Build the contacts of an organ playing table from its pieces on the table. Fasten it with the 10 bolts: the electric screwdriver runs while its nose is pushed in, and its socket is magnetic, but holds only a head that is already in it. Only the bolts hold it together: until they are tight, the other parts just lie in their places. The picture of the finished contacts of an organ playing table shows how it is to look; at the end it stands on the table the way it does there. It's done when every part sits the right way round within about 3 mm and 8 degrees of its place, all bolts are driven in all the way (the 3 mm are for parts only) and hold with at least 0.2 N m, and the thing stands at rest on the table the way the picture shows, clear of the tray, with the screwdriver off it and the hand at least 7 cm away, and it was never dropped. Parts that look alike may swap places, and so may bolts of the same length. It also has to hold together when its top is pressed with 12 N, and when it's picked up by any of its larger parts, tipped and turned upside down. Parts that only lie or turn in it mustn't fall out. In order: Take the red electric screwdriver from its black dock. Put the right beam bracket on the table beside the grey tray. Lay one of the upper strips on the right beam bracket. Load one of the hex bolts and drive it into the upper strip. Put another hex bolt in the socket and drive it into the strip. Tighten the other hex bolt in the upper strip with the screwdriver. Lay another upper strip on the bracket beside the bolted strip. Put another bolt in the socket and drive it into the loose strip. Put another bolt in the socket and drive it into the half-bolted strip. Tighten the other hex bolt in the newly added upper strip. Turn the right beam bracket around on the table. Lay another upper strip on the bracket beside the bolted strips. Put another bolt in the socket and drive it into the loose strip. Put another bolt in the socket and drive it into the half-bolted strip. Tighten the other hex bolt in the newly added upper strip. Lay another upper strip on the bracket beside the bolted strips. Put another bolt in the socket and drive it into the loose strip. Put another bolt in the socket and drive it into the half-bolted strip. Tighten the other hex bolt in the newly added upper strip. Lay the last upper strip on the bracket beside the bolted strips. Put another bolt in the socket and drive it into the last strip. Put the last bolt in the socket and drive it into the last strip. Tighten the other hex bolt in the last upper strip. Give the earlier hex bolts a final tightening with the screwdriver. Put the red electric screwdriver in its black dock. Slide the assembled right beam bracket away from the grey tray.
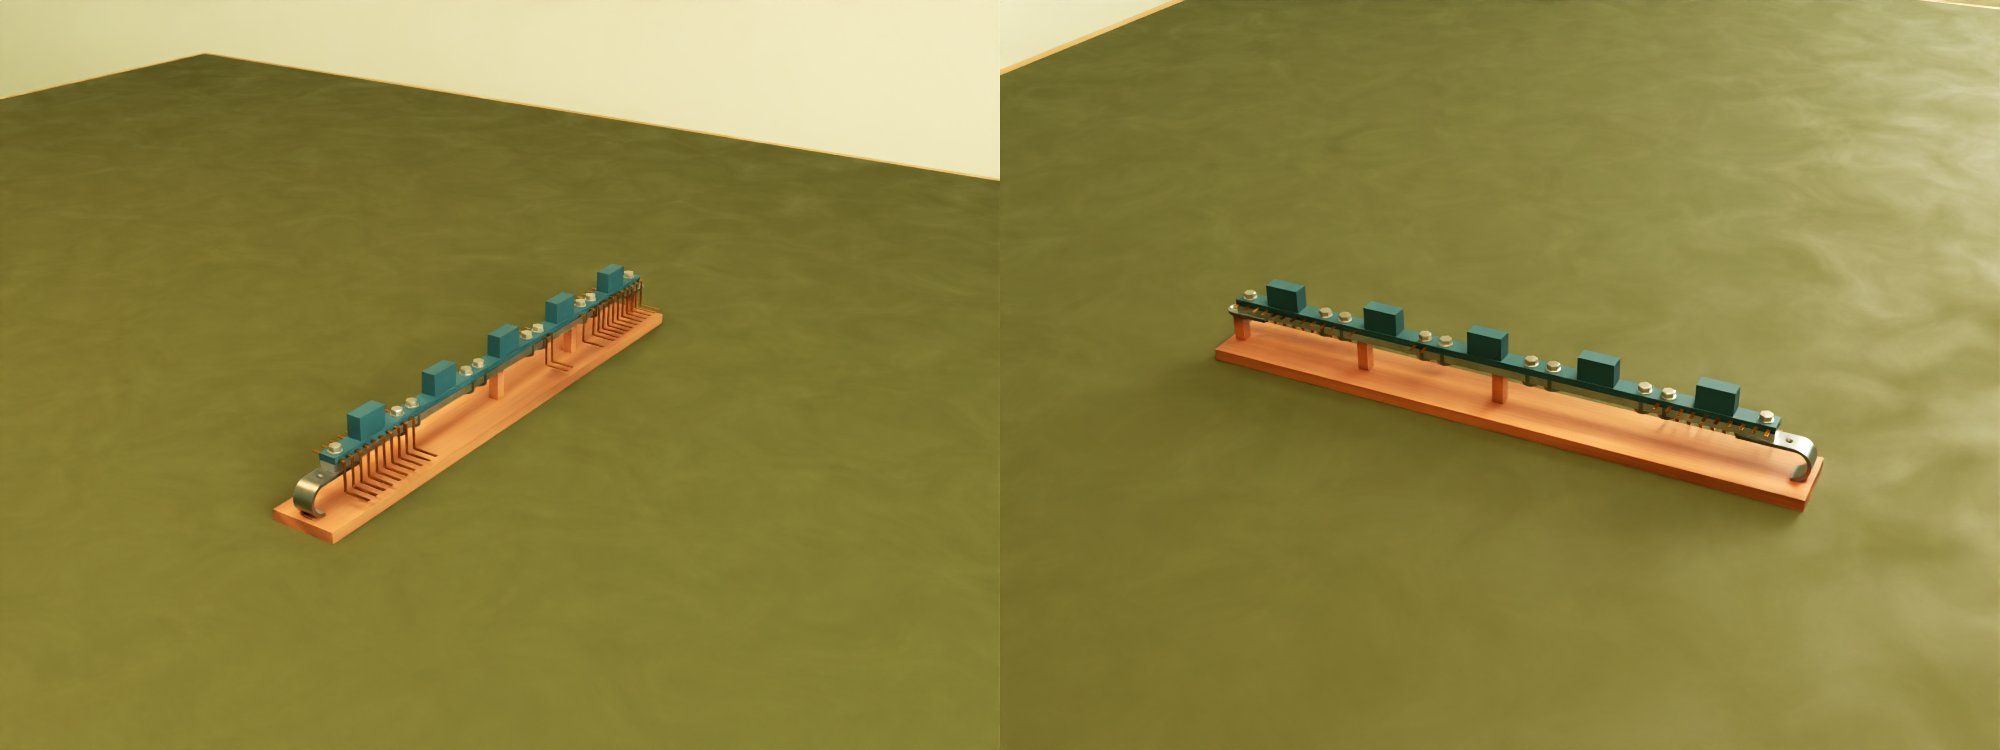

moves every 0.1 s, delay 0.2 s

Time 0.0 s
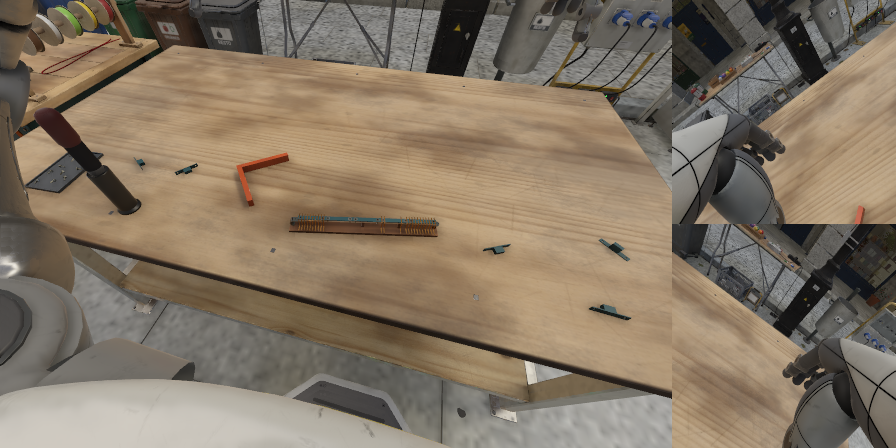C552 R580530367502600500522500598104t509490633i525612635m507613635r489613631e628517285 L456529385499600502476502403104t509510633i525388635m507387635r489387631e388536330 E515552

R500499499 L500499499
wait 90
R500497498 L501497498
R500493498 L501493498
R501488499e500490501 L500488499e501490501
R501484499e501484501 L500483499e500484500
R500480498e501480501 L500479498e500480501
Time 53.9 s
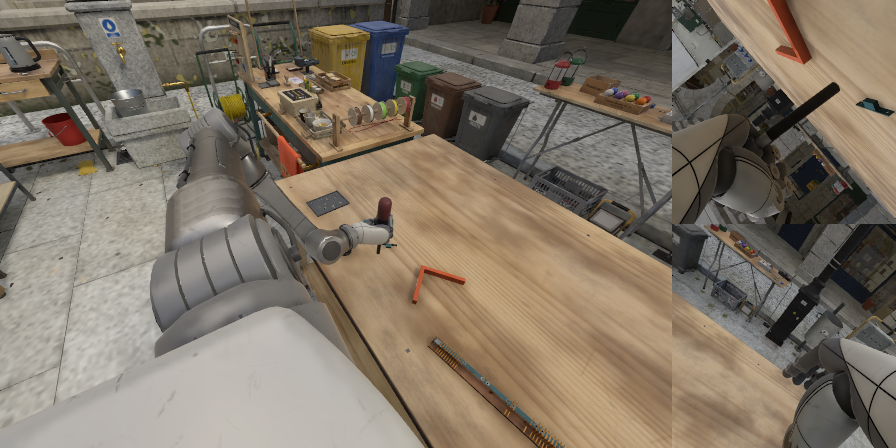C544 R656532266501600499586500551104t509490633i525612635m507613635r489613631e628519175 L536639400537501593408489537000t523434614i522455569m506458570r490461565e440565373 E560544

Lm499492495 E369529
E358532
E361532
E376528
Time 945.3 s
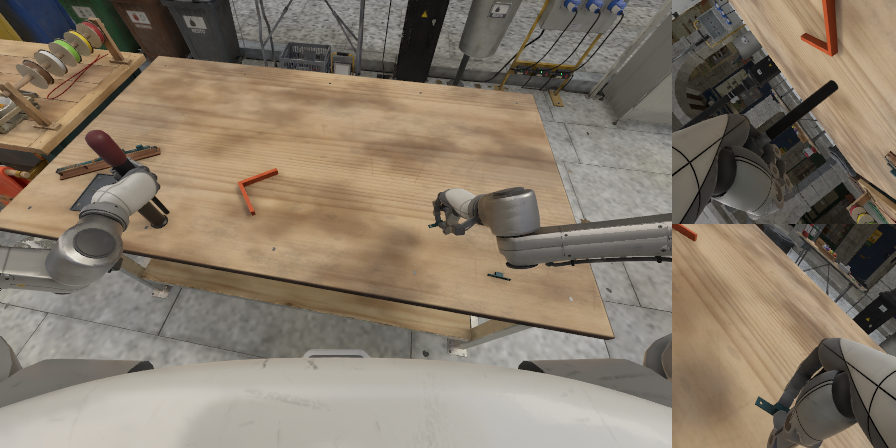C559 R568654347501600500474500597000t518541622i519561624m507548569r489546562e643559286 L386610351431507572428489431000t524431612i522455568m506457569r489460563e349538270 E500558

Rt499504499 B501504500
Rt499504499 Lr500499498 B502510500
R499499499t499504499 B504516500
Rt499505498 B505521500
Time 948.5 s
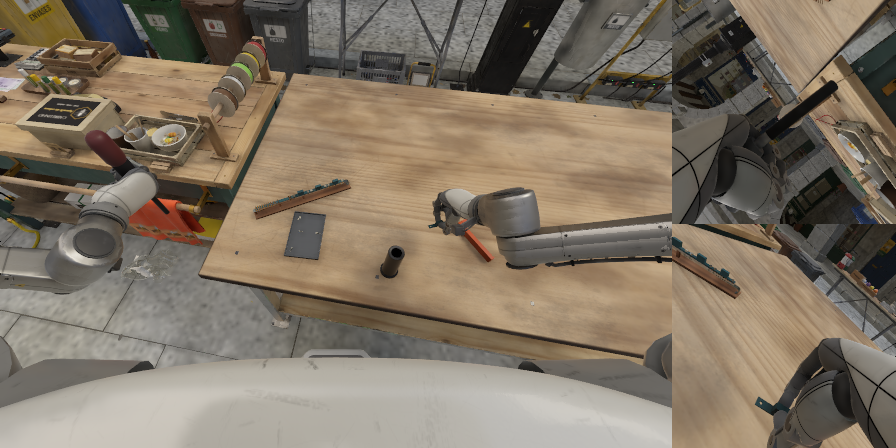C559 R567652345501600500474500597000t518541622i519561624m507548569r489546562e642557284 L385608349431507572428489431000t524431612i522455568m506457569r490459563e348536268 E500558

Rt498505498 B509539500
Rt498505498 B508535500
Rt498505498 B507530500
Rt498505498 B506524500
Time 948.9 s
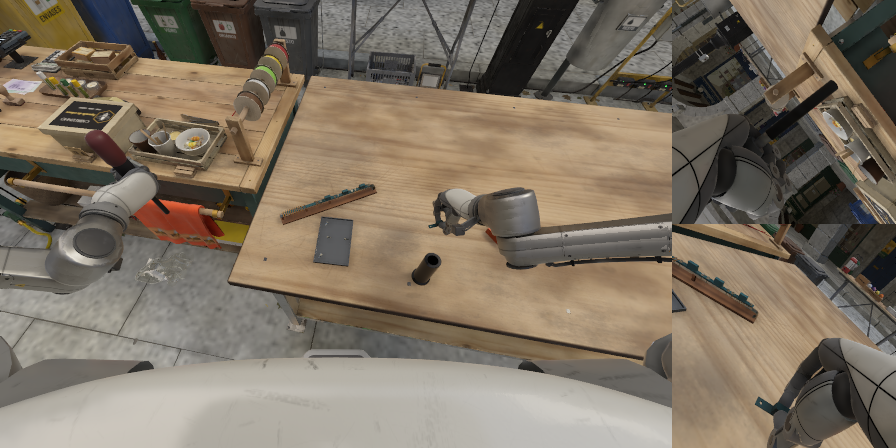C558 R564653349501600500474500597000t518541622i519561624m507548569r489546562e639558289 L381609355431507572428489432000t524431612i522455568m506456569r490459563e344537274 E500558

Rt498505498 Lr499499498 B504519500
Rt498505499 B503514500
Rt498505499 Lm499493496 B502508500
Rt498505499
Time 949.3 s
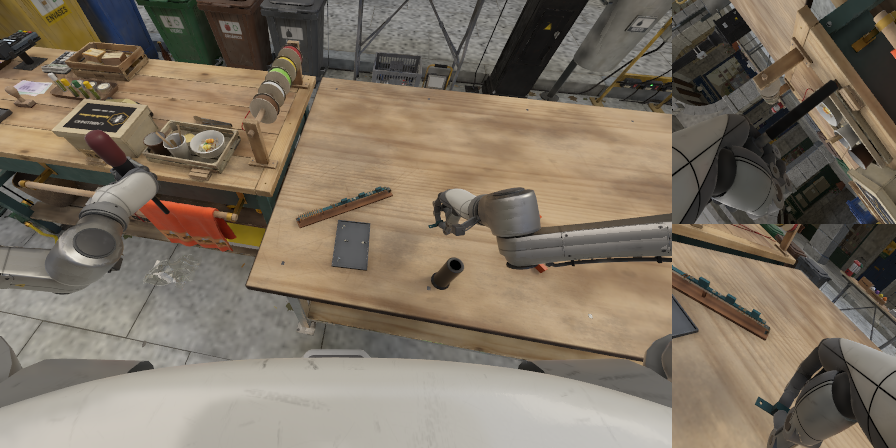C557 R571651352501600500473500596000t518541622i519561624m507548569r489546562e647556292 L389607354430507571429489431000t524431612i522455568m506456569r489459563e353535273 E500558

Rt498505498
Rt498505498 Li499499499
Rt498505498
Rt498505498
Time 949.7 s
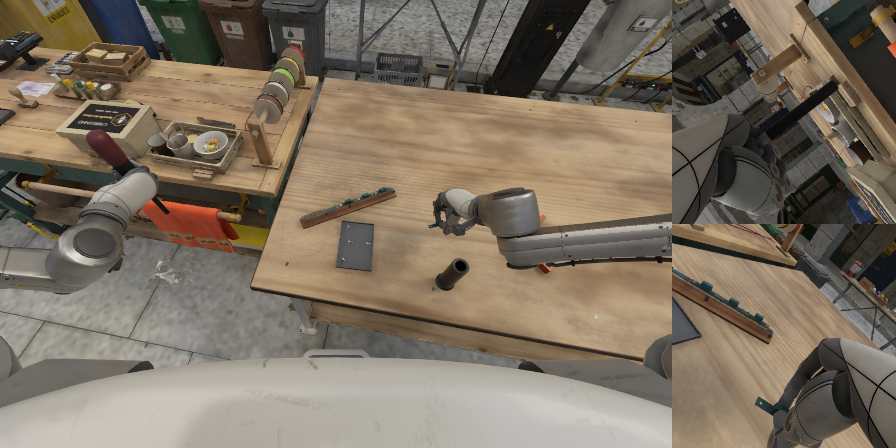C559 R570655345501600500473500596000t518541622i519561624m507548569r489546562e646560285 L388611349430507571428489431000t524431612i522455568m506457569r489459563e351539267 E500558

Rt498505498 Lr500499498
Rt498505498 Li500500499
Rt498504498 Lm500493495
Rt498504498 Lr501499498
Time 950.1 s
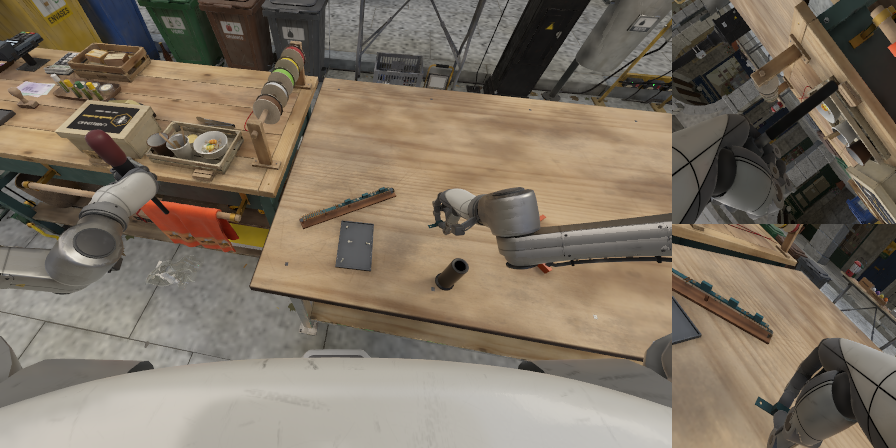C559 R570655345501600500473500596000t518541622i519561624m507548569r489546562e645560286 L387611349430507571429489431000t524431612i522455568m505457569r489459563e351539268 E500558

Rt498505498
Rt498505499
Rt498505499
Rt498505499
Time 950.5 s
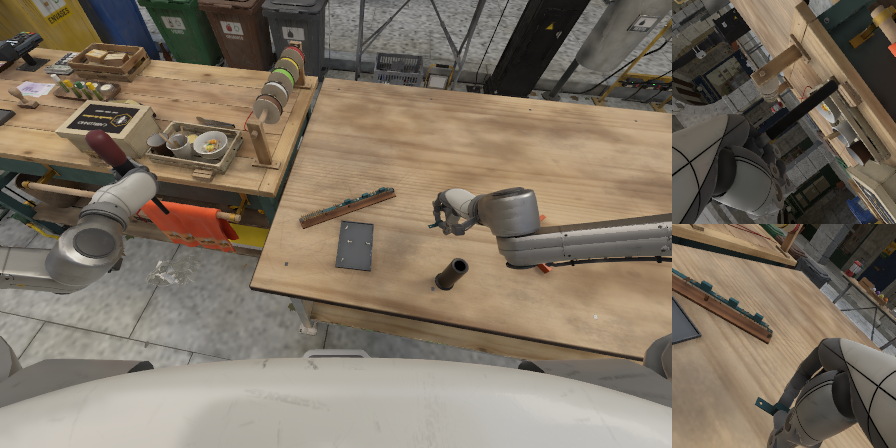C559 R570655345501600500473500596000t518541622i519561624m507548569r489546562e645560286 L387611349430507571429489431000t524431612i522455568m506457569r490459563e351539267 E500558

Rt498505498
Rt498505498
Rt498505498 Lr499500498
Rt498505498 Lm500492496
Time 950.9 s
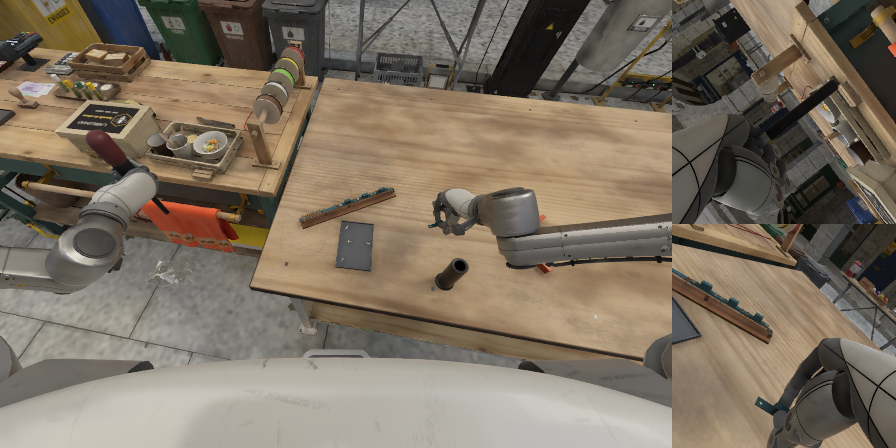C559 R570655345501600500473500596000t518541622i519561624m507548569r489546562e645560286 L387611349430507571429489431000t524431612i522455568m506457569r490459563e351539268 E500558

Rt498505498
Rt498505498
Rt498505498 Lr500499497
Rt498505498
Rt498504499
Rt498504499
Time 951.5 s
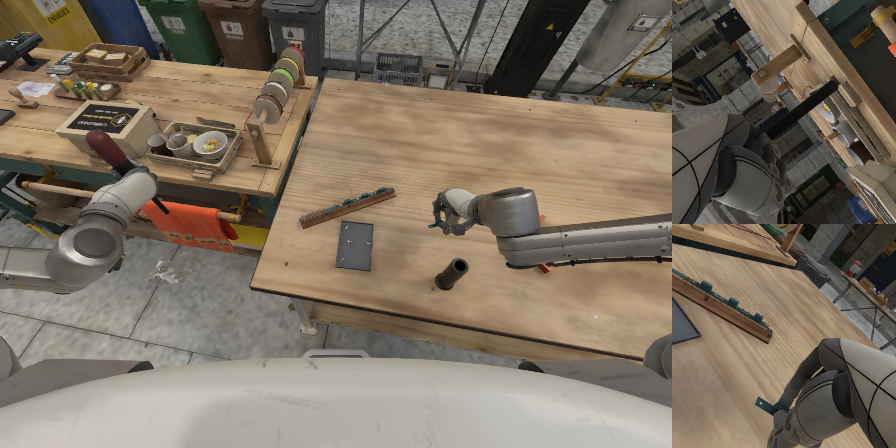C559 R570655345501600500473500596000t518541622i519561624m507548569r489546562e645560286 L387611349430507571429489431000t524431612i522455568m506457569r489459563e351539267 E500558

Rt498505499 Li500500499
Rt498505498
Rt498505498
Rt498505498
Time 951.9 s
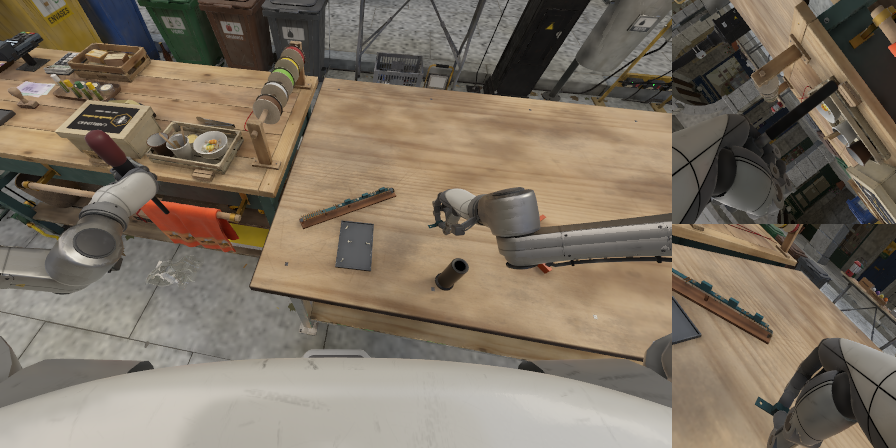C559 R570655345501600500473500596000t518541622i519561624m507548569r489546562e645560286 L387611349430507571429489431000t524431612i522455568m506457569r489459563e351539267 E500558

Rt498505498 Lm500492496
Rt498505498
Rt498505498
Rt498505498
Rt498504498
Rt498504499
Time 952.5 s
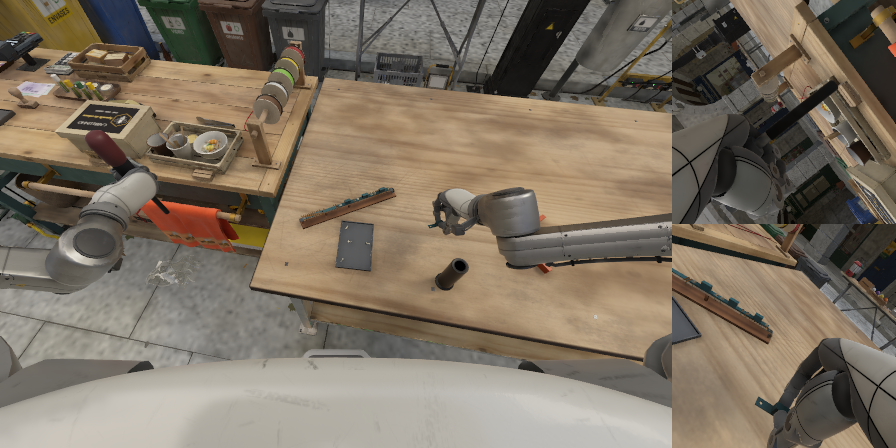C559 R570655345501600500473500596000t518541622i519561624m507548569r489546562e645560286 L387611349430507571429489431000t524431612i522455568m506457569r489459563e351539267 E500558

Rt498505499
Rt498505499
Rt498505498 Lr501499498
Rt498505498
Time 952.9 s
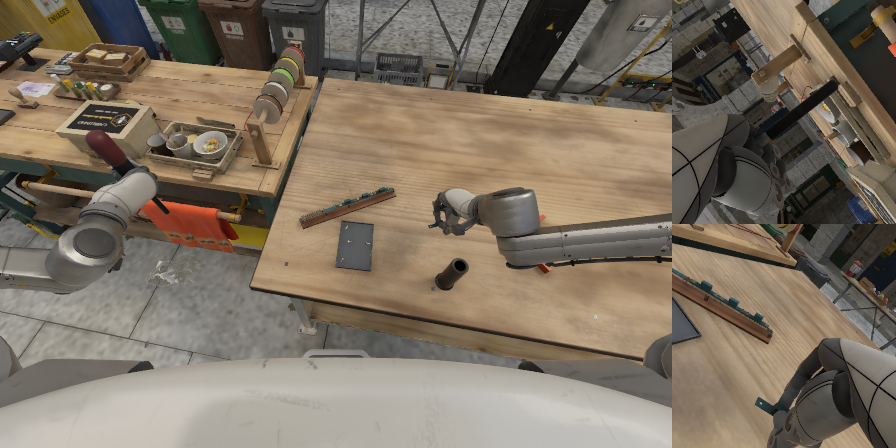C559 R570655345501600500473500596000t518541622i519561624m507548569r489546562e645560286 L387611349430507571429489431000t524431612i522455568m506457569r489459563e351539267 E500558

Rt498505498
Rt498505498 Lr500499498
R496499500t498505498
R489497502500499500500t498505498
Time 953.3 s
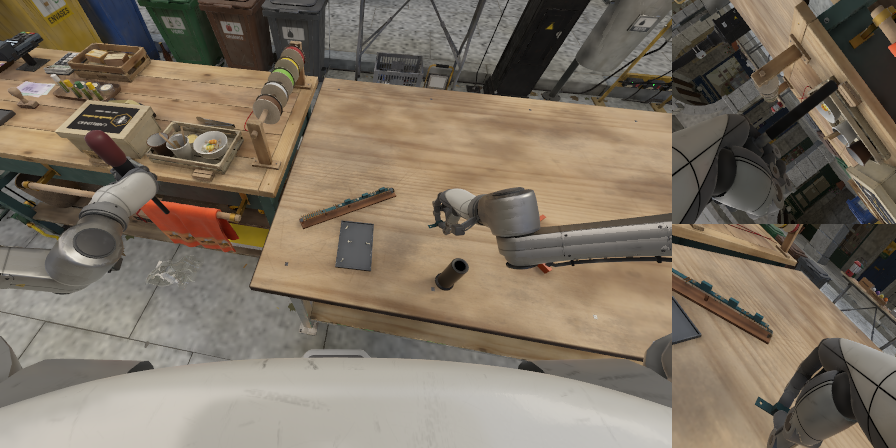C559 R570655345501600500473500596000t518541622i519561624m507548569r489546562e645560286 L387611349430507571429489431000t524431612i522455568m506457569r490459563e351539267 E500558

R478495505500498500500t498505498 Lr499499498
R465493508500498500500t498504498
R454492511500497500500t498504499e475511536
R449492512500497500500t498505499
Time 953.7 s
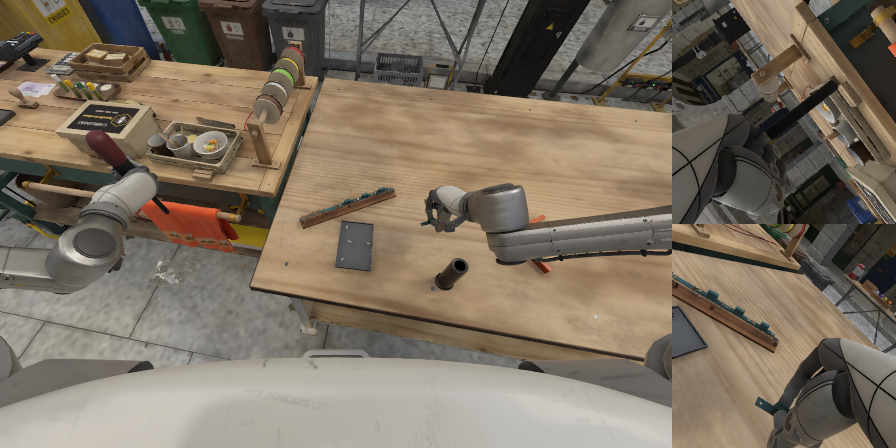C559 R562654347501600500472500596000t518541622i519561624m507548569r489546562e643562289 L387611349430507571429489431000t524431612i522455568m506457569r489459563e350539268 E500558

R448492512501497499500t498505499e466510539
R449492512501497500500t498505498
R449494512500498500500t498505498
R448495512500498500500t498505498e458508535
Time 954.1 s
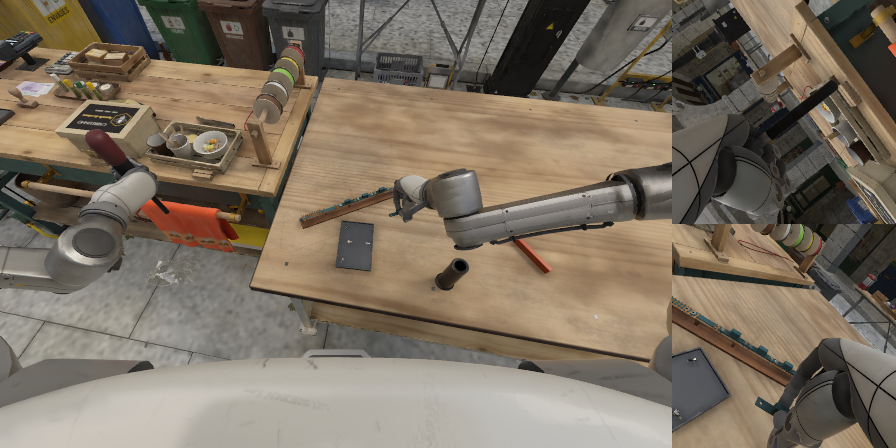C559 R540651353501600501467500595000t518541622i519561624m507548569r489546562e631566305 L387610349430507571429489431000t524431612i522455568m506457569r489459563e351539267 E500558

R448496513501497500500t498505498
R448497513501497500500t498505498 Lm499493496
R451499512501497500500t498505498e456506524
R454502511501497500500t498504498
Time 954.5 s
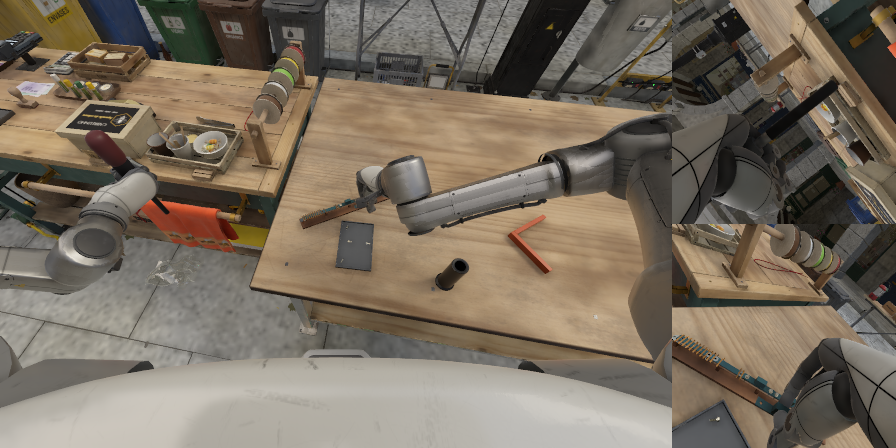C559 R518650358502600500464500593000t518541622i519561624m507548569r489546562e613570319 L387611349430507571429489431000t524431612i522455568m506457569r489459563e351539267 E500558

R464506509t498504499
R476507506500499501500t498504499
R488506502t498505499
R497505500501499501500t498505498
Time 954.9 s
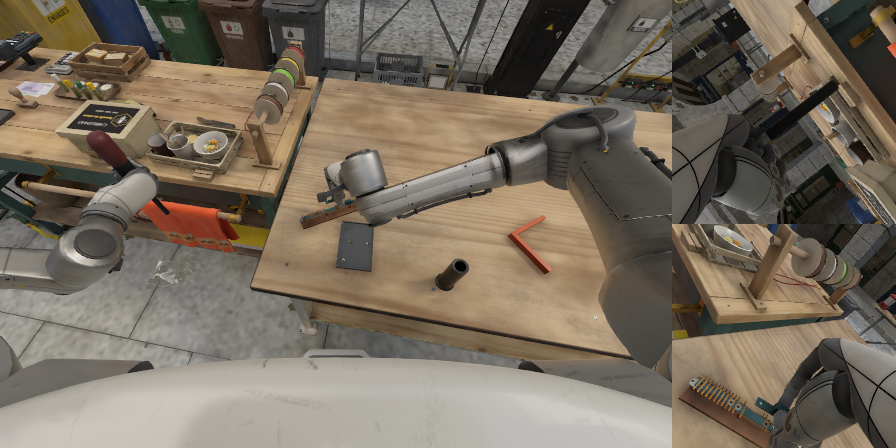C559 R499652363502600500461500592000t518541622i519561624m507548569r489546562e595574328 L388611349430507571429489431000t524431612i522455568m505457569r489459563e351539267 E500558

R500503499t498505498
R501503499t498505498e498500501
R501502499t498505498 Lr501499498
Rt498505498
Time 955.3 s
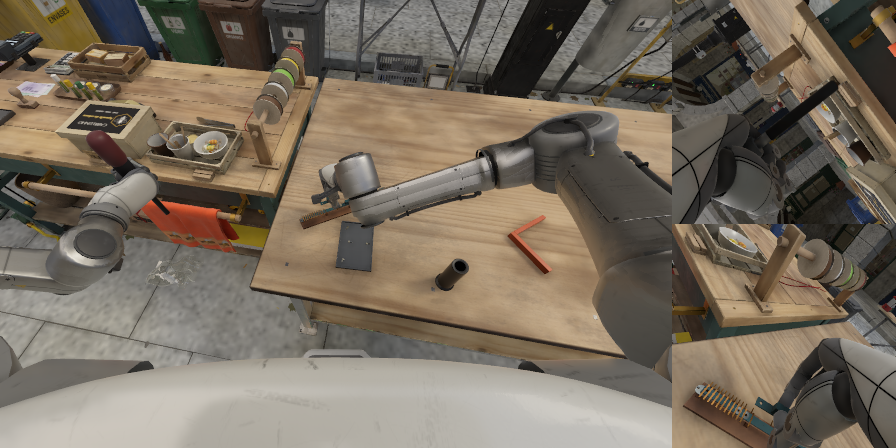C559 R497654364501600501460500592000t518541622i519561624m507548569r489546562e592577328 L388611349430507571429489431000t524431612i522455568m505457569r489459563e351539267 E500558

Rt498505498
Rt498504499 Lm500492496
Rt498504499
Rt498504499
Rt498505498 Lr499499498
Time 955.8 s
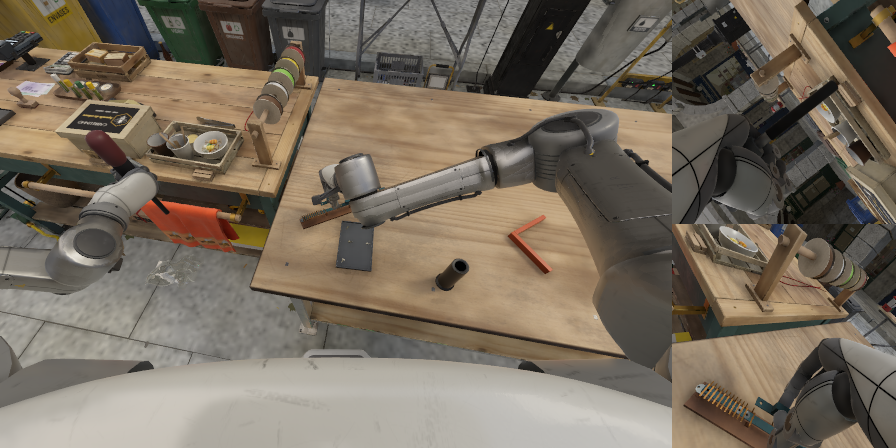C559 R497654364501600501460500592000t518541622i519561624m507548569r489546562e592576328 L388611349430507571429489431000t524431612i522455568m506457569r490459563e351539267 E500558

Rt498505498
Rt498505498
Rt498505498
Rt498505498 Lm500493496
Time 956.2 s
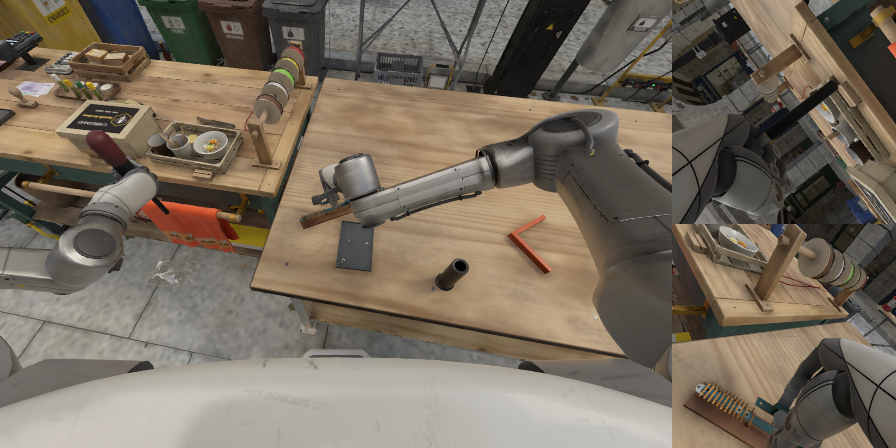C559 R497654364501600501460500592000t518541622i519561624m507548569r489546562e592576328 L388611349430507571429489431000t524431612i522455568m506456569r489459563e351539267 E500558

Rt498505498
Rt498504499
Rt498504499
Rt498504499
Rt498505498
Rt498505498 Lr500499497
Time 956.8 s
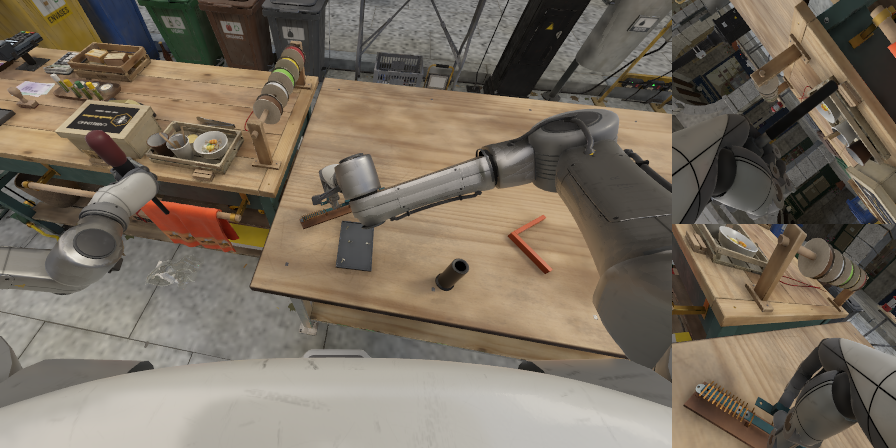C559 R497654364501600501460500592000t518541622i519561624m507548569r489546562e592576328 L388611349430507571429489431000t524431612i522455568m506457569r489459563e351539267 E500558

Rt498505498
Rt498505498
Rt498505498
Rt498505498
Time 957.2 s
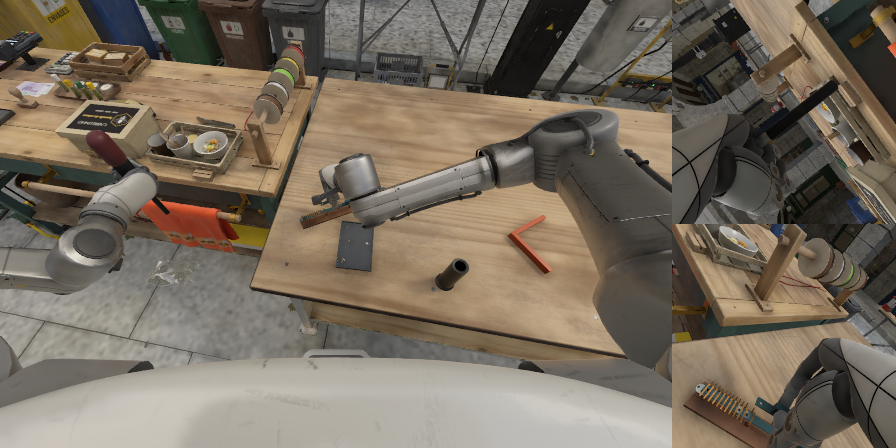C559 R497654364501600501460500592000t518541622i519561624m507548569r489546562e592576328 L388611349430507571429489431000t524431612i522455568m506457569r489459563e351539267 E500558

Rt498504499
Rt498504499
Rt498504499 Lr500499498
Rt498505498
Rt498505498
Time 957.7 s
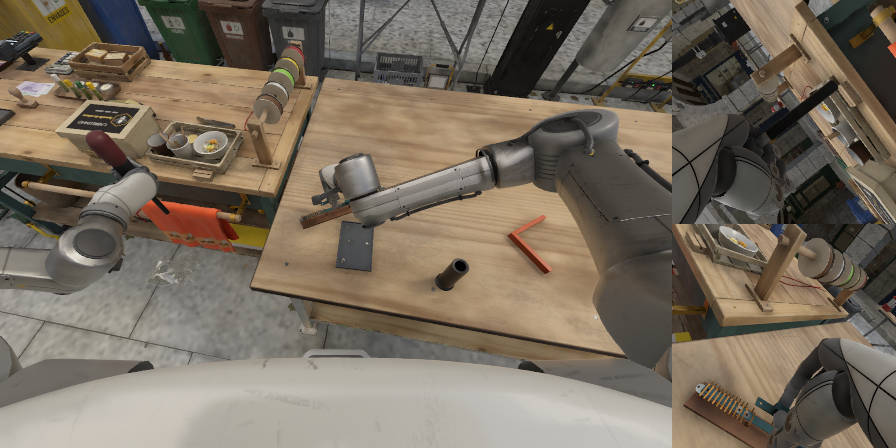C559 R497654364501600501460500592000t518541622i519561624m507548569r489546562e592576328 L388611349430507571429489431000t524431612i522455568m506457569r489459563e351539267 E500558

Rt498505498
Rt498505498
Rt498505498
Rt498505498
Rt498504499
Rt498504499
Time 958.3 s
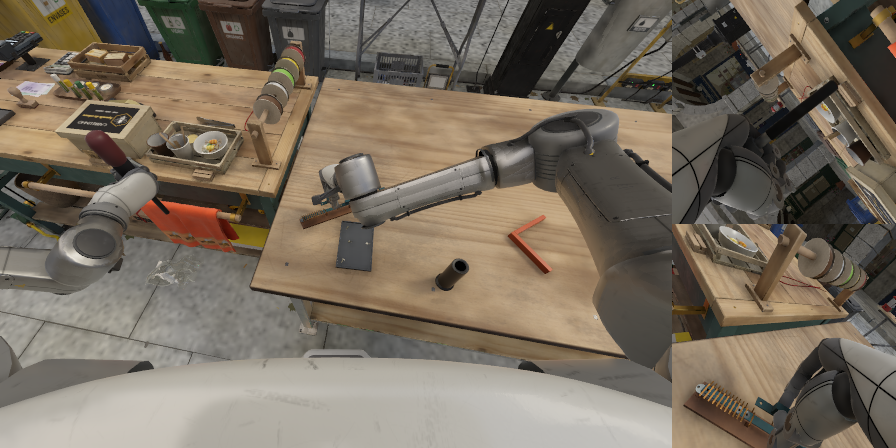C559 R497654364501600501460500592000t518541622i519561624m507548569r489546562e592576328 L388611349430507571429489431000t524431612i522455568m506457569r489459563e351539267 E500558

Rt498505499 Lm500493495
Rt498505498
Rt498505498
Rt498505498
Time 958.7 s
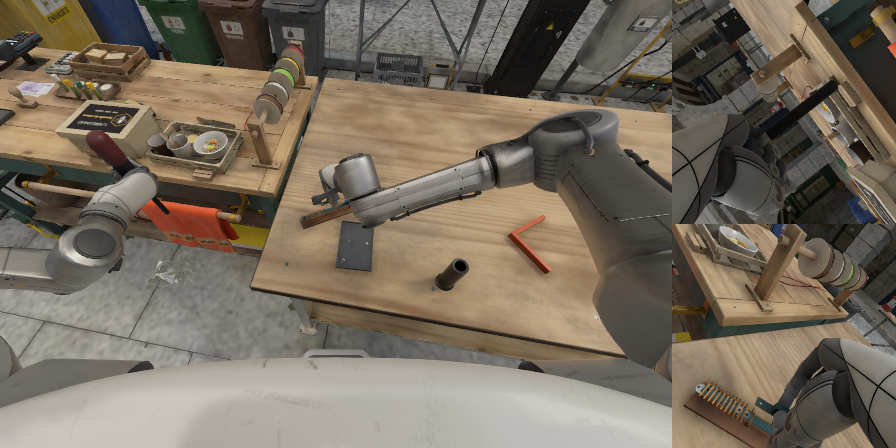C559 R497654364501600501460500592000t518541622i519561624m507548569r489546562e592576328 L388611349430507571429489431000t524431612i522455568m506457569r489459563e351539267 E500558

Rt498505498 Li499500498
Rt498505498
Rt498505498
Rt498504498 Lm500492496
Rt498504498
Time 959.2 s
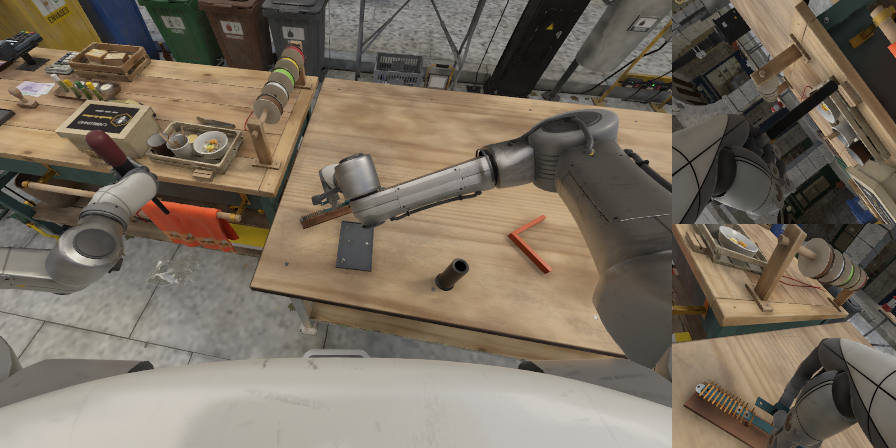C559 R497654364501600501460500592000t518541622i519561624m507548569r489546562e592576328 L388611349430507571429489431000t523432612i522455568m506457568r489459563e351539267 E500558

R501500499t498504499
R501502499t498505499
R500504499500501500500t498505499
R500507499t498505498 Li500499499r500498498
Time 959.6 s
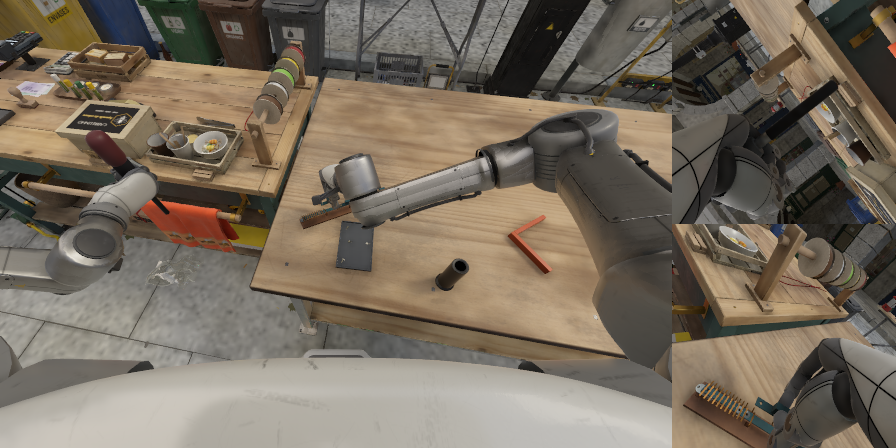C559 R497655364501600501460500592000t518541622i519561624m507548569r489546562e592576328 L388611349430507571429489431000t523432612i522455568m506457569r489459563e351539267 E500558

R500510499t498505498 Lm499492496
R500511498500501500500t498505498
R500510498t498505498
R501508499t498505498 Li500500499r500499498
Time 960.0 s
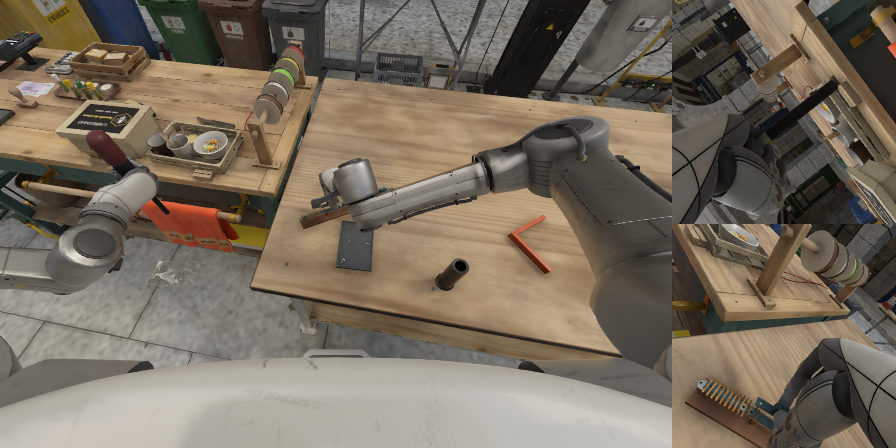C559 R497659364501600501461500592000t518541622i519561624m507548569r489546562e591579328 L388611349430507571429489431000t523431612i522455568m506457569r489459563e351539267 E500558

R501506499t498505498
R501504499t498505498
Rt498505498
R501500499t498504499
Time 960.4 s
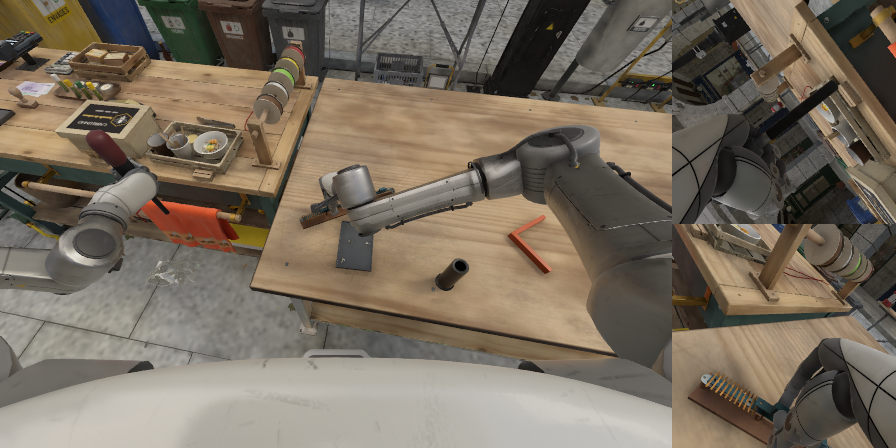C559 R497662364502600501462500592000t518541622i519561624m507548569r489546562e590582327 L388611349430507571429489431000t523431612i522455568m506456569r489459563e351539267 E500558

Rt498504499 Lm500493496
Rt498505499
Rt498505498
Rt498505498
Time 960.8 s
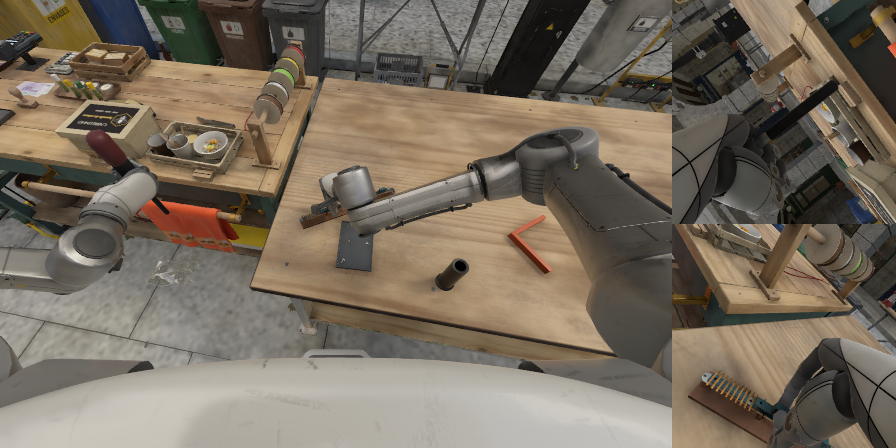C559 R497663364501600501462500592000t518541622i519561624m507548569r489546562e590583327 L388611349430507571429489431000t523431612i522455568m506457569r489459563e351539267 E500558

Rt498505498
Rt498505498
Rt498505498
Rt498505498 Lm500493496
Rt498504498
Rt498504498
